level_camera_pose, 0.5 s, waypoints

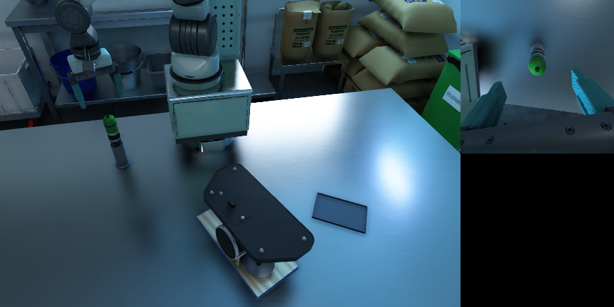R -346 491 730, 1 100 -1, -85 0 -52, 94. Camera 1517, 1 69 72, 100 -2 0
R414623432501600499415500448094

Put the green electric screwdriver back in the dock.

done
